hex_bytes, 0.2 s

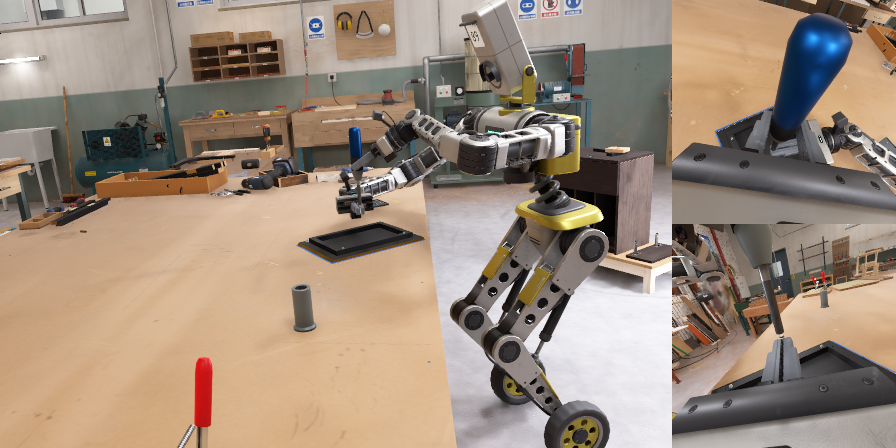R 36 421 1700, 14 0 -99, -99 0 -14, 2. L 38 284 1692, -83 53 18, 22 0 98, 34. Base. Camera 521, -2 26 97, 100 8 0

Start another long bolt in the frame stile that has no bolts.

805802801800800800F5A7CF7F581C800800800C71800800800
